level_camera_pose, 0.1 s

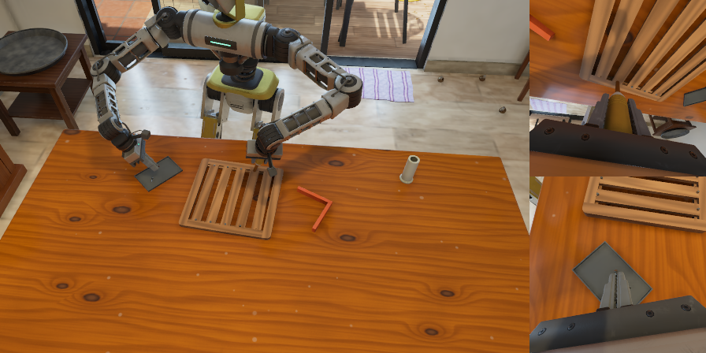R -393 1119 982, 52 86 -4, 16 -14 -98, 2. L -17 1043 945, -16 91 39, -99 -15 -6, 31. Base. Camera 1171, 0 77 64, 100 0 0
R402780495552586496516486402002 L496761486484591539401485494031 B500500500

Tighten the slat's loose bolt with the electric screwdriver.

R401779497571570495504489401000 L496760485484590541401485494021
